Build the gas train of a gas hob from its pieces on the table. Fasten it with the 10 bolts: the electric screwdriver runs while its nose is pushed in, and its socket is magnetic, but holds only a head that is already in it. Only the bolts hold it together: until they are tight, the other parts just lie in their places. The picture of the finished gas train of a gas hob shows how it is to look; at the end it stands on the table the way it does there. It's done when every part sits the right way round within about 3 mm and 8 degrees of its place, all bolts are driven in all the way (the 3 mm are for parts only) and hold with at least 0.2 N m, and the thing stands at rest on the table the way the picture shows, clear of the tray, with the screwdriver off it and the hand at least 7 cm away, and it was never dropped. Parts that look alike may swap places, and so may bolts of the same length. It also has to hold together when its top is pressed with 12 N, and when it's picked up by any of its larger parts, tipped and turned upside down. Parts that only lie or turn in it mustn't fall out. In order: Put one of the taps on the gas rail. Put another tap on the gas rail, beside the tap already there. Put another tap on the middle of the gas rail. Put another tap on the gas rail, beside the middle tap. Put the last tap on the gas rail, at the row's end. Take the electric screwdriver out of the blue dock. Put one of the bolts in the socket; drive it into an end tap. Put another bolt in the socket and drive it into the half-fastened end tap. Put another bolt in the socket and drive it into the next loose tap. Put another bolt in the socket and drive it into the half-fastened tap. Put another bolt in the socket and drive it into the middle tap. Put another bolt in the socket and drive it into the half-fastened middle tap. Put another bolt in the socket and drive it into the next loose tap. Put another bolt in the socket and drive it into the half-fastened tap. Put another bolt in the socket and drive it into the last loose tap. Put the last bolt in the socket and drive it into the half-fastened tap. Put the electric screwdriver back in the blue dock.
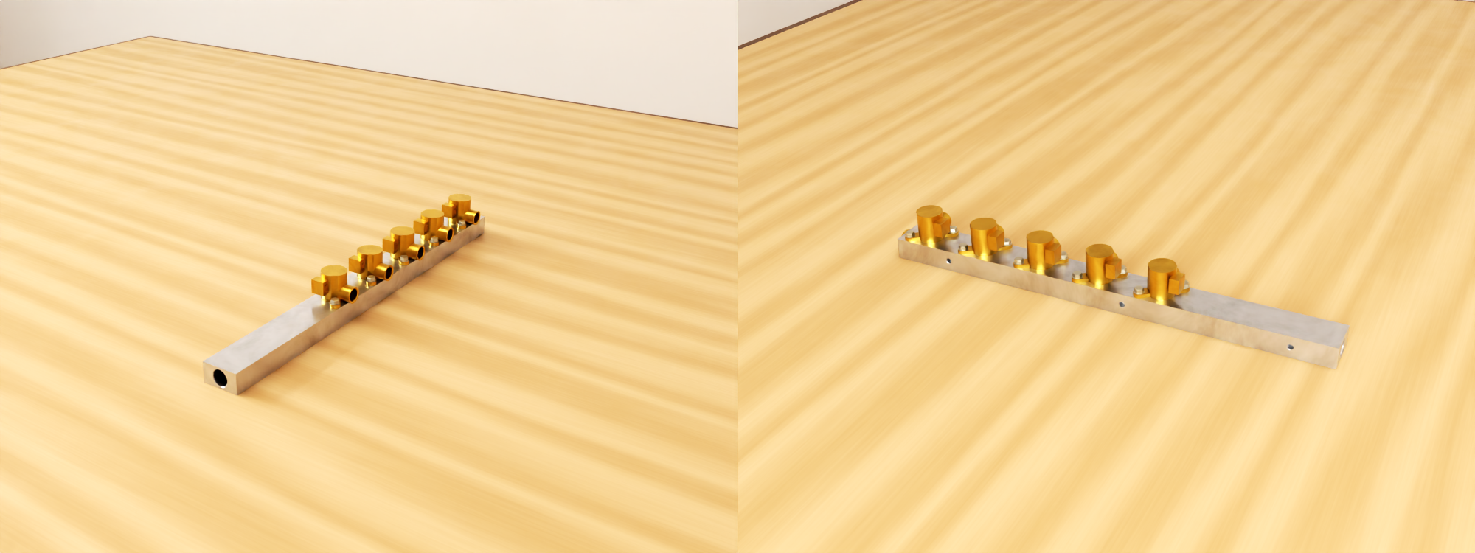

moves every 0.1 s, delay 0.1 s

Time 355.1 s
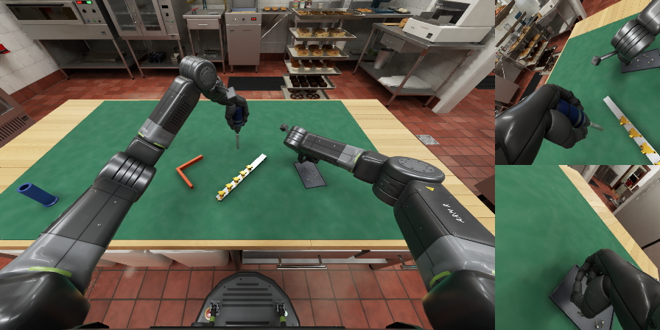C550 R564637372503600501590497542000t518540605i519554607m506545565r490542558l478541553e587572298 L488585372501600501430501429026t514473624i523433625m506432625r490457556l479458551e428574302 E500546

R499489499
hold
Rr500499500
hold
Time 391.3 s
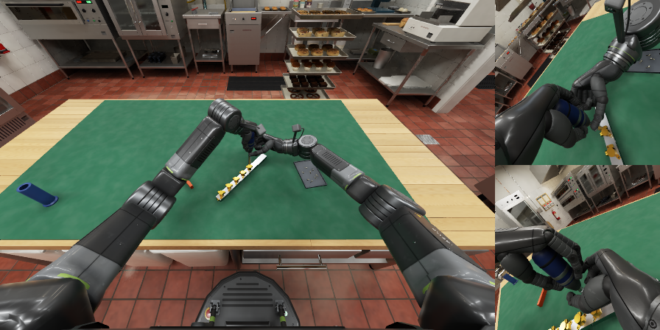C550 R500614367411531466464501593016t515526624i515571625m507543574r490540566l479539559e585590290 L500607366503600503451504413025t515473624i525433625m506432625r490457556l479458551e436593294 E500546

Rt500503500i500495500
Rt500503500i500495500
Rt500504500i500495500
Rt500504500i500495500
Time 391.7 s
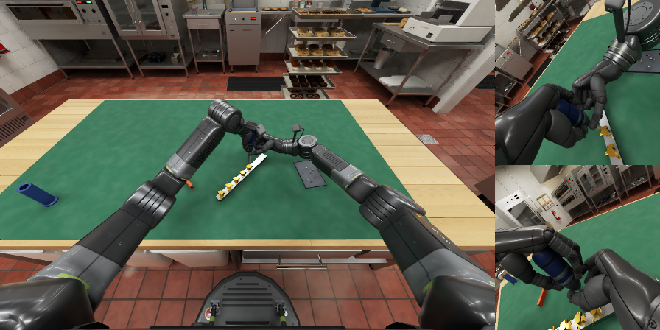C550 R500614367411531466464501593011t515528624i515566625m507543574r490540566l479539559e585590290 L500607366503600503451504413025t515473624i525433625m506432625r490457556l479458551e436593294 E500546

Rt500499500i500495500 Lt503469488
Rt500501500i500498500 L500499499
Rt501511497i502489497m500500499r500500499l500500499
Rt502524492i504478491m500500497r500500497l500500497
Rt504534485i506468484l501500497 L499498499
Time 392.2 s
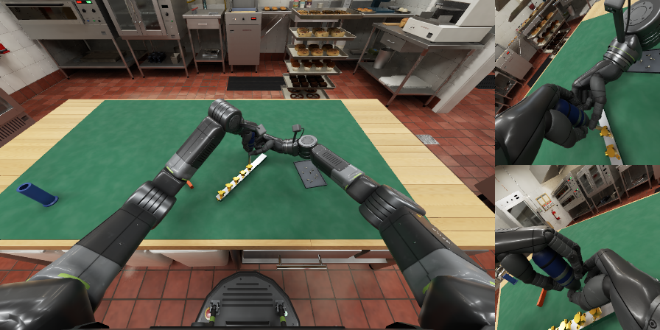C550 R500615367411531466464501593007t515531624i516561625m507544573r490540565l478539558e584590290 L500607366503600503451504413025t515473624i525433625m506432625r490457556l479458551e436593294 E500546

Rm500500497r500500497
Rt504532486m500500497r500500497l501501498
Rm500500497l500500498
Rm500500497r500500497l500500498
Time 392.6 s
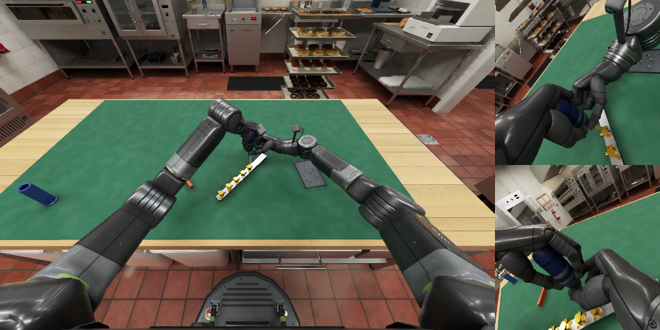C550 R500615366411531466464501593005t515533624i516560625m507544569r490540561l479540555e584590290 L500607366503600503451504413025t515473624i525433625m506432625r490457556l479458551e436593295 E500546

Rm500500497r500501497l500500498
Rm500500497l500501498
Rm500500497r500501497l500501498
Rm500500497l500501498
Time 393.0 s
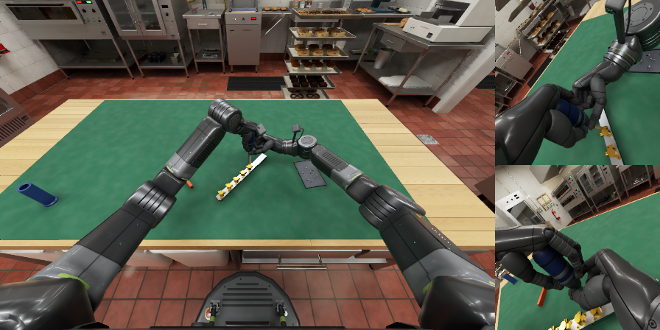C550 R500615366411531466464501593005t515533624i516560625m507544566r490541558l479541553e584590290 L500607366503600502451504413025t515473624i525433625m506432625r490457556l479458551e436593295 E500546

Rr500501498
Rm500501498l500501499
Rr500501499
Rr500501499
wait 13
Lt502469488
hold
hold
hold
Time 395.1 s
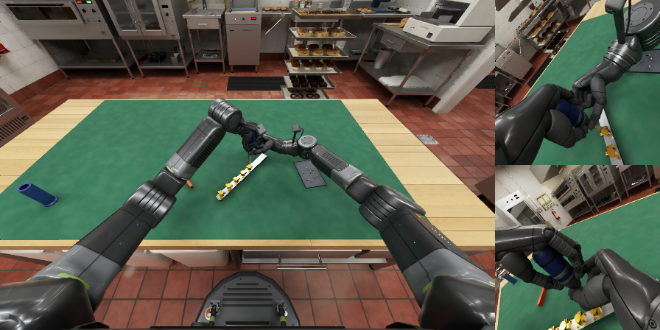C550 R500615366411531466464501593005t515533624i516560625m507545563r490543556l478542551e584590290 L500607366503600502451504413025t515473624i525433625m506432625r490457556l479458551e436593295 E500546

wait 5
R501499500 L499502498
R501500500 L499506498
R501501500 L499509499
R501502500 L499512499
L499512499
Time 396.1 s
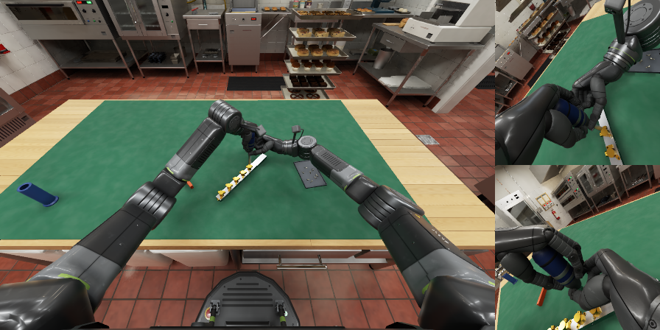C550 R500616367411531466464501593005t515533624i516561625m507545563r490543556l478542551e584591290 L500608366503600503451504413025t515473624i525434625m506432625r490457556l479458551e436594294 E500546

L498511499
hold
R501499501 Lt504469487
L498511499
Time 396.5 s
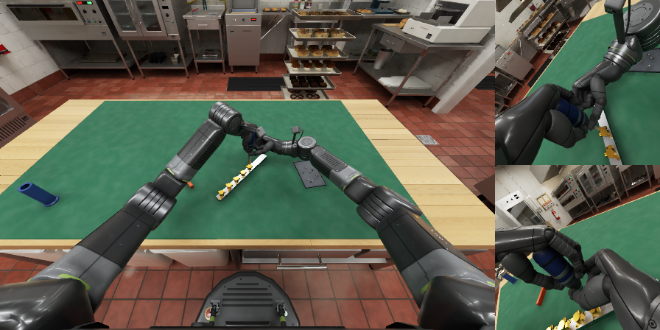C549 R508620372411531466465501594005t515533624i516561625m507545563r490543556l478542551e590595296 L507612372503600503450505413025t515473624i525434625m506432625r490457556l479458551e443597300 E500546

hold
Lt503469488
hold
L498511498
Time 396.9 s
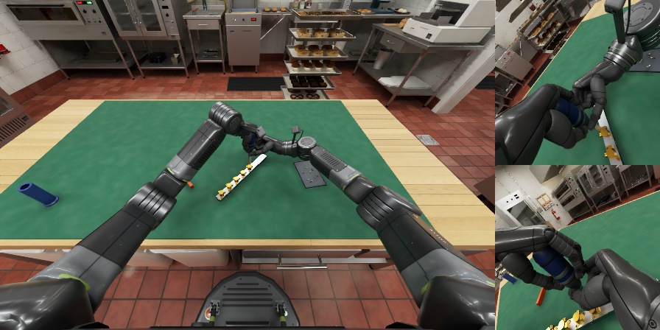C549 R508620372411531466465501594005t515533624i516561625m507545563r490543556l478542551e590595296 L507612372503600503450505413025t515473624i525434625m506432625r490457556l479458551e443597300 E500546

R501499500
L498511498
hold
hold
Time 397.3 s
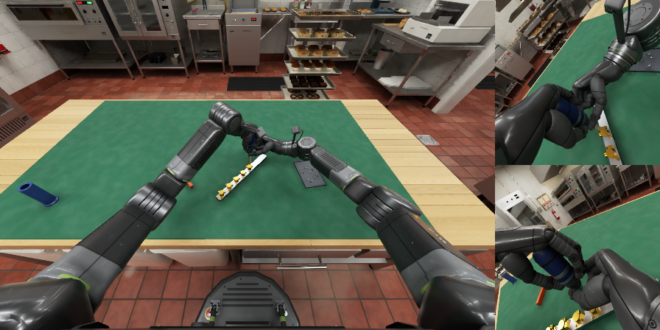C549 R508620372411531466465501594005t515533624i516561625m507545563r490543556l478542551e590595296 L507612372503600503450505413025t515473624i525434625m506432625r490457556l479458551e443597300 E500546

hold
R500499500 L498511498
hold
hold
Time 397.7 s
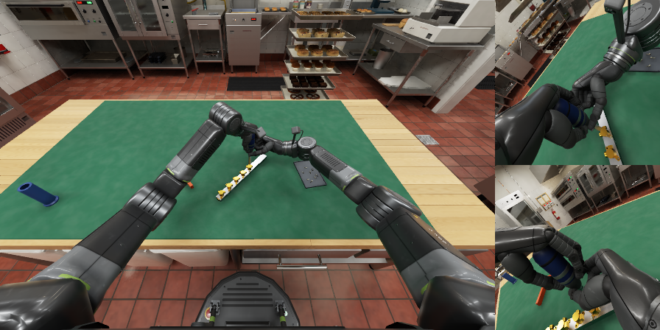C549 R508620372411531466465501594005t515533624i516560625m507545563r490543556l478542551e590595295 L507613372503600503450505413025t515473624i525434625m506432625r490457556l479458551e443598300 E500546

hold
L498511499
R501499500
hold
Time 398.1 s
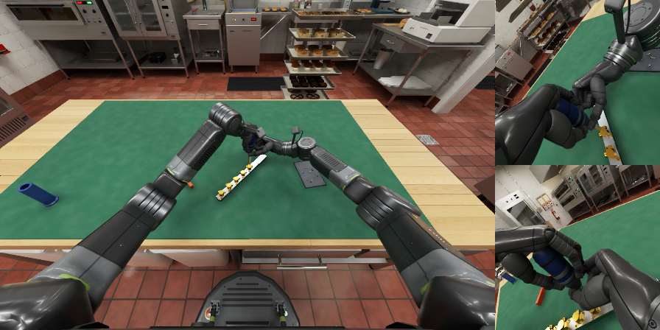C549 R508620372411531466465501594005t515533624i516561625m507545563r490543556l478542551e590595295 L507613372503600503450505413025t515473624i525434625m506432625r490457556l479458551e443598300 E500546

R500499500 L498511498
hold
hold
R501499500 L499511499
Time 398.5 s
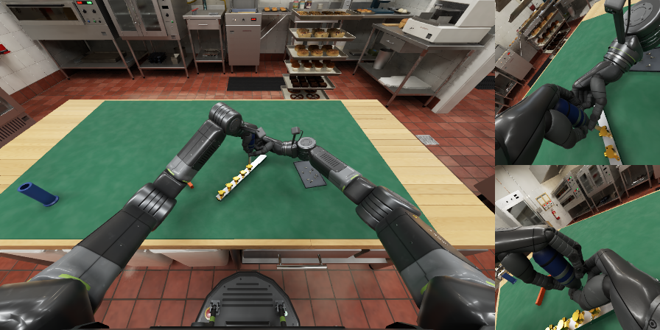C549 R507620372411531466465501594005t515533624i516560625m507545563r490543556l478542551e590595295 L507613372503600503451505413025t517473624i524434625m506433625r490457556l479458551e443598300 E500546

Rt506530487 L500511498t498469488
hold
hold
hold
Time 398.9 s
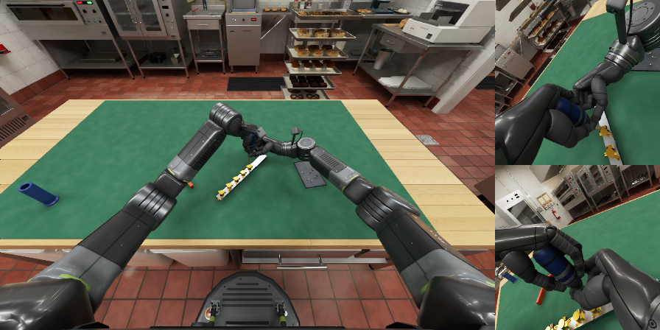C550 R500619366412531466464501593003t513534623i517559625m507545563r490543556l478542551e583593290 L500611367503600503451504413024t522473624i524433625m505435624r490457556l479458551e437596294 E500546

Rt507529487 L499511498
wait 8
Rt507530487
hold
hold
hold
hold
Rt508530487
hold
hold
hold
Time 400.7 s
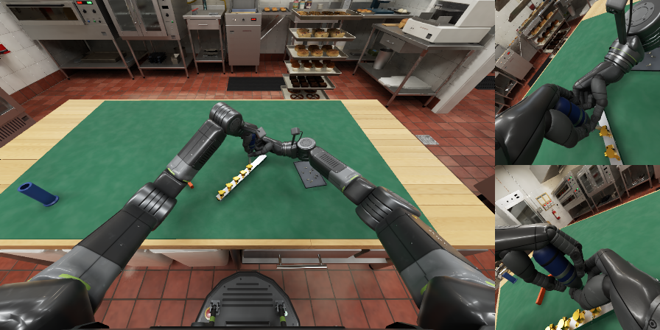C549 R507621372411531466465501594003t515534623i517559625m507545563r490543556l478542551e590595295 L507613373503600503451504413024t522473624i524433625m505435624r490457556l479458551e443597300 E500546

hold
hold
hold
hold
Rt508530486
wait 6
R502496501 L499505498
R501494501 L499499498
L499497498
Ri505472486
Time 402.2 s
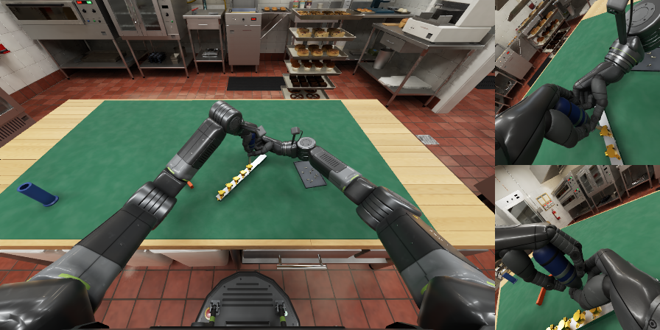C550 R500616367411531466464501593003t515534623i517559624m507545563r490543556l478542551e584591290 L500608367503600502451503413024t521473624i524433625m506434625r490457556l479458551e436593295 E500546

Rt508530486
Rt507525490i504477490
Rt503510497i502491497 Lt499469488
Rt500499500i501500500
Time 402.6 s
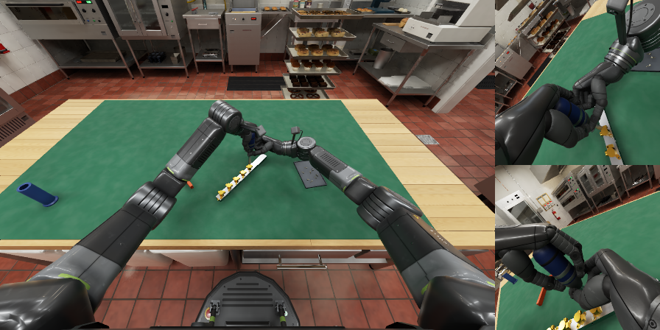C550 R500616366411531466464501593003t515534623i516559624m507545563r490543556l478542551e584591290 L500608367503600502451504413025t521473624i524433625m506434625r490457556l479458551e436593294 E500546

Ri501501500
Rt501499500i500501500
Rt501499500i500502500
Rt501496500i500505500m500500501r500500501l500500501
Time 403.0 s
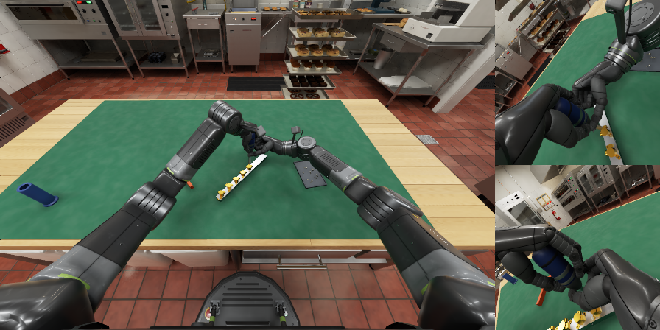C550 R500616366411531466464501593008t514530624i516561625m507545563r490543556l478542551e584591290 L500608367503600503451504413025t521473624i524433625m506434625r490457556l479458551e436594294 E500546

Rt501489500i499513500m500499505r500500503l500498504
Rt501489499i499511500m500498507r500499504l500499503
Rt500493500i499506500m499498508r500498507l501498505
Rt500499500m499500506r500499504l500500503
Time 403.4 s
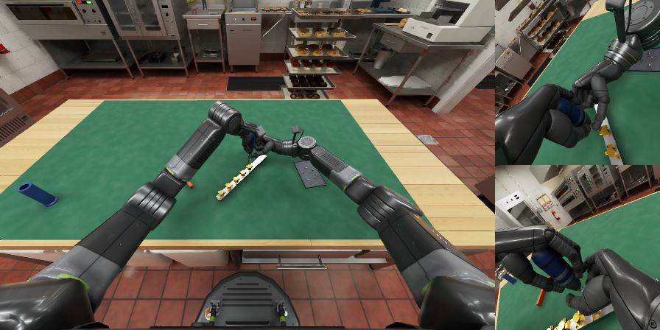C550 R500616367411531466464501593023t515520624i516573625m507543568r490542559l478540554e584591290 L499608367503600503451504413025t521473624i524433625m506434625r490457556l479458551e436594294 E500546

Rm500501504r499501504l500500503 Lt500469488
Rr500500502l500500502
R500502499500501498500r500499503
R501506499501503495500m500500501
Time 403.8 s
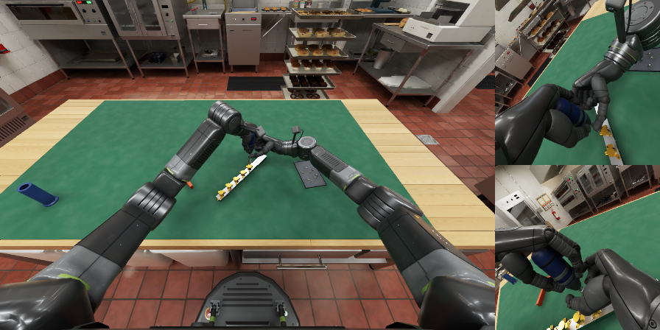C550 R500616367411532466465501594023t515520624i515573625m507544573r490541565l478540558e584591290 L499608367503600503451504413025t521473624i524433625m506434625r490457556l479458551e436594294 E500546

R504511500501505490500l500500501
R507516500501507485500
R512518500501509481500l501499501
R516519500501510479500
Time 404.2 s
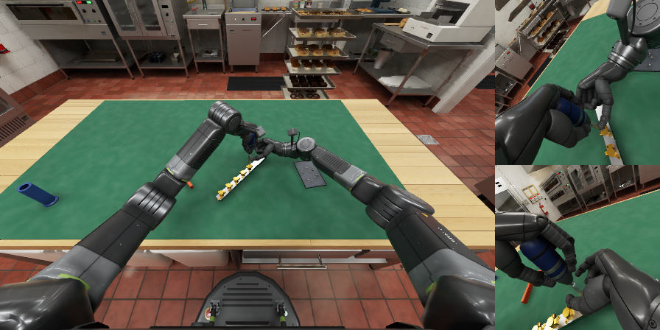C550 R502622367415546473472505596023t515520624i515573625m507543574r490540566l478540559e588589290 L499608367503600503451504413025t521473624i524433625m506434625r490457556l479458551e436594294 E500546

R517519501501509481500e517467508
R516520501501508483500
R512519501501506487500 Lt500469488
R507517500501504492500
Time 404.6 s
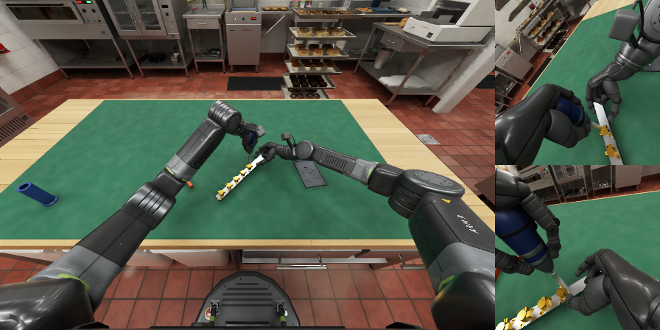C550 R510632368428567485487509599023t515520624i515573625m507543574r490540566l479539559e595574293 L499608367503600503451504413025t521473624i524433625m506434625r490457556l479458551e436594294 E500546

R502515499
R500513499
R501510499500500499500
R501507499 Lt501469487i497516495m500517493
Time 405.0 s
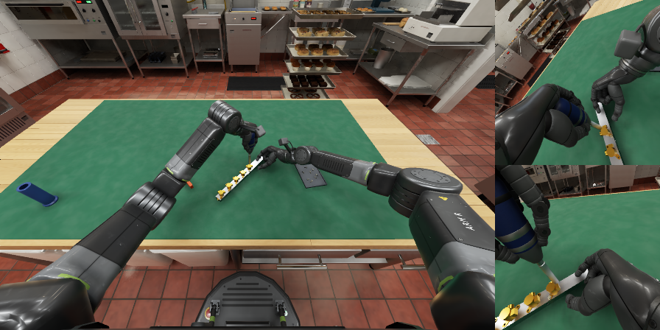C550 R511637369429569486489508599022t515520624i516572625m507543574r490540566l479539559e594576293 L499608366503600503451504413022t521471623i524434625m506435624r490456556l479458551e436594294 E500546

R502507498i499502501
Ri498503501
R502507497i497504501
Ri497505501
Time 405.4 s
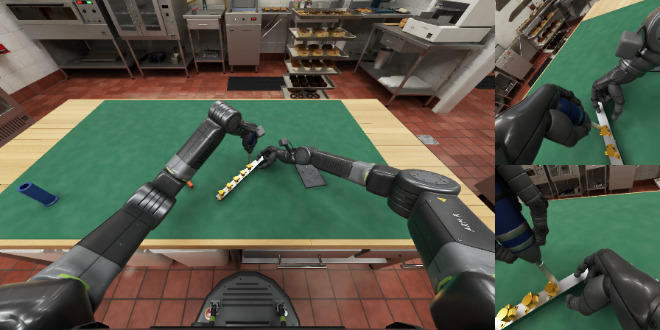C550 R511637369429569487489507599022t515520624i517570625m507543574r490540566l479539559e594577293 L500608367503600503451504413022t522471624i524434625m506435624r490456556l479458551e436594295 E500546

hold
Ri496506500
Ri496507500
Ri495507500
hold
Ri495508501
Ri495508501
Ri495509501 Lm499517493
hold
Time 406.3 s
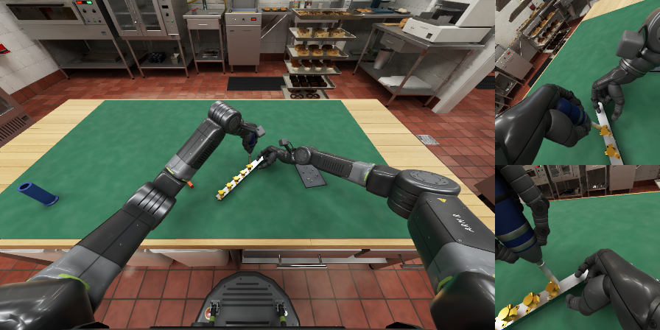C549 R519640375429569488489507599022t515520624i515571625m507543574r490540566l479539559e601580298 L507612372503600503451504413021t522471623i524434625m506436625r490456556l479458551e443597301 E500546

Ri495509500
Ri495510500
Lm500516493
Ri495510500 Lt499469487
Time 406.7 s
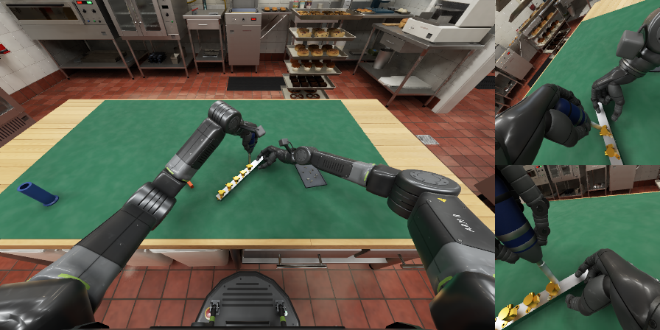C549 R519640375429569488489507599022t515520624i515572625m507543574r490540566l479539559e601580298 L507612372503600503451504413021t522471623i523434625m505436625r490456556l479458551e443597301 E500546

hold
Ri495511500 L500501500
L500501501
Ri495511501
L499500501
Ri495511501 L500499501
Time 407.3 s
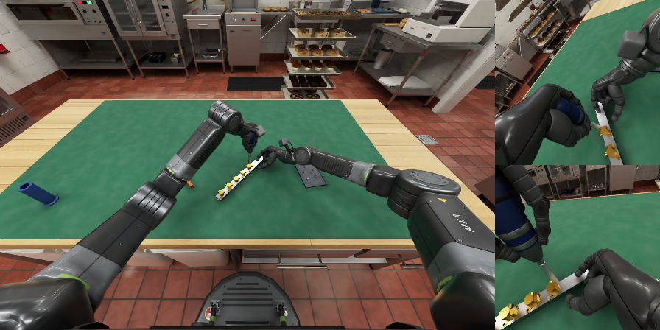C549 R519640375429569488489507599023t515520624i515572625m507543574r490540566l479539559e601580298 L507612372503600503450504413021t522471623i523434625m505436624r490456556l479458551e443597301 E500546

L500498500
Ri495512500 L500497500
L500497500
L500496500
Ri495513500
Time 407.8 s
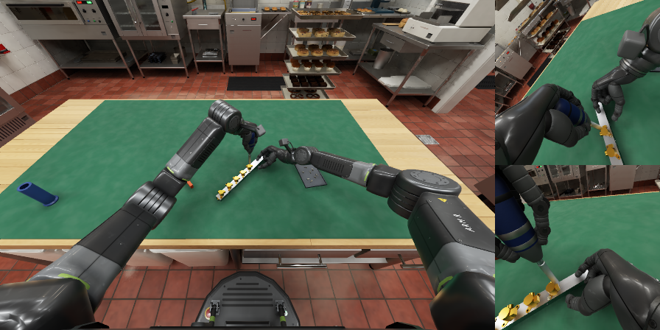C549 R519640375429569488489507599022t515520624i515572625m507543574r490540566l479539559e601580298 L507611372503600502451504413021t522471624i523434625m505436625r490456556l479458551e443597301 E500546

L500495500
Ri495514500
L500495500
Ri495514500 L500496499
Ri495514500 L500495500
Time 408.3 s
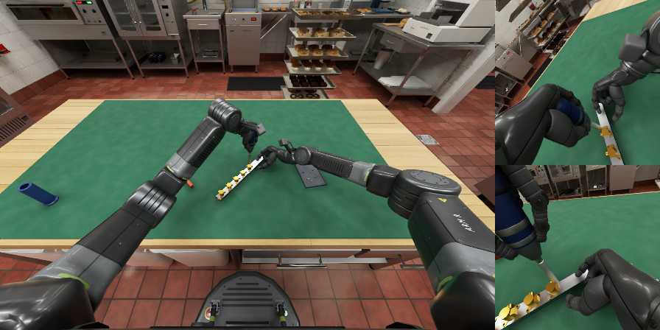C549 R519640374429569488489507599023t515520624i515572625m507543574r490540566l479539559e601580298 L507610372503600503451504413021t522471624i523434625m505436625r490456556l479458551e443596301 E500546

L500492500t498468487
R502507498 L500486500
R501504498i495515500 L500479500
R502496498 L500472501
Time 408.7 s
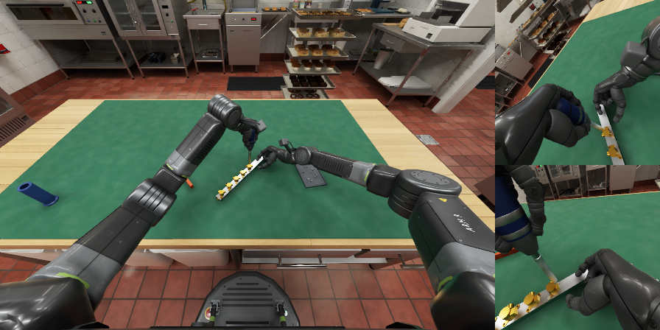C549 R519640374429569487489507599024t515520624i514574625m507543574r490540566l479539559e601580298 L507605372503600503451504413021t521471624i523434625m505436625r490456556l479458551e444594303 E500546

R503488499i496513500 L499467500
R502482501i497509500 L499464499
R500481500i501496500 L499464497e498477510
R499487498i502489500 L499466497e494474511
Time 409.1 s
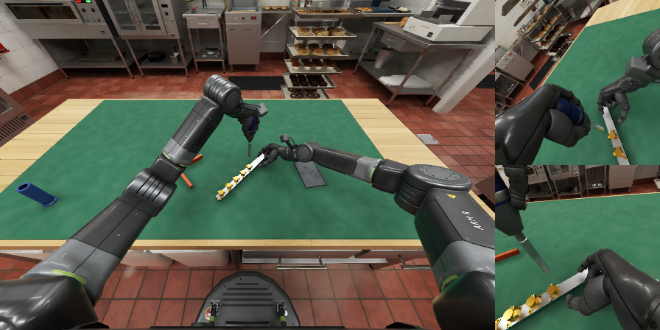C550 R512631368430570486489509599029t515520624i512585626m507543574r490540566l479539559e596572293 L500589366503600502451504413021t521471624i523434625m505436625r490456556l479458551e437583300 E500546

Ri503489500 L498471498
Ri502493499 L499479499
Ri501496500 L499486500
hold
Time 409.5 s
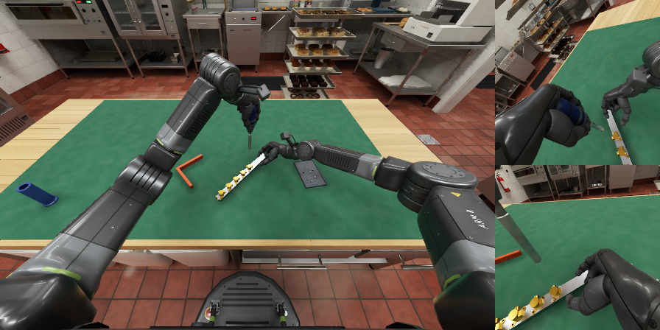C550 R512630368430570486489509599024t515520624i515574625m507543574r490540566l479539559e597571293 L500581367503600503451504413021t521471624i523434625m505436625r490456556l479458551e437577303 E500546

L499496499m501517492
hold
Lm500517492
hold
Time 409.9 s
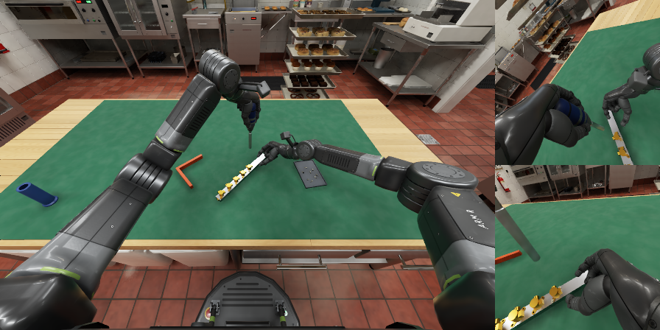C550 R512630368430570486489509599023t515520624i515573626m507543574r490540566l479539559e597571293 L500580367503600502451504413021t521471624i524434625m506436625r490456556l479458551e437576303 E500546

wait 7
Li498515496
hold
Li498515495
hold
hold
